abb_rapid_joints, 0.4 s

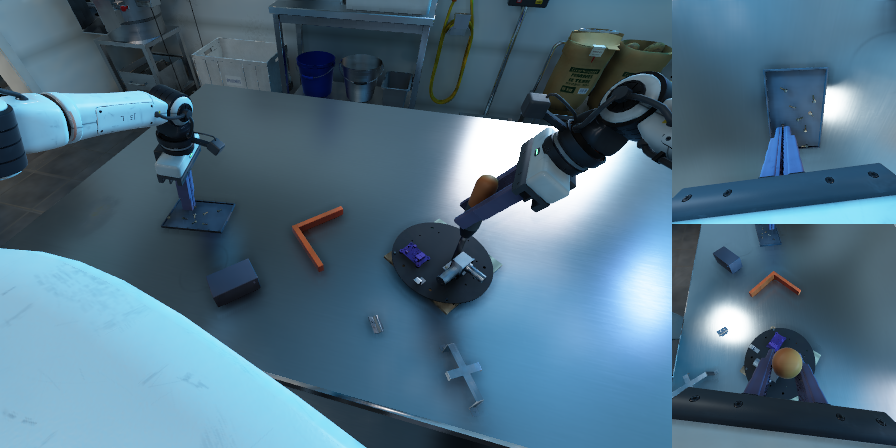R joints 90 3 -98 42 -58 70 118, 593 58 915, -5 48 -87, 100 9 -1, 34. L joints 74 70 -96 58 -95 74 -67, 410 651 778, -11 17 -98, -85 -53 0, 2. Torso joints 346. Base. Head 33 48. Camera 136 43 1314, 57 37 -74, 54 -84 0
T_ROB_R: MoveAbsJ [90.1,2.9,-98.3,41.8,-58.0,70.0,118.1], vmax, fine, tool0;
T_ROB_R: g_MoveTo 34.2;
T_ROB_L: MoveAbsJ [74.4,70.1,-96.3,58.5,-94.8,74.1,-66.9], vmax, fine, tool0;
T_ROB_L: g_MoveTo 2.0;
Set_torso [345.6];
Set_base [0.0,0.0,0.0];
Set_head [32.7,47.5];

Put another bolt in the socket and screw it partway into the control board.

T_ROB_R: MoveAbsJ [89.6,3.1,-98.4,42.1,-58.1,69.5,117.9], vmax, fine, tool0;
T_ROB_R: g_MoveTo 0.0;
T_ROB_L: MoveAbsJ [75.5,70.6,-95.9,59.5,-95.4,75.5,-66.6], vmax, fine, tool0;
T_ROB_L: g_MoveTo 5.3;
Set_head [32.6,47.5];
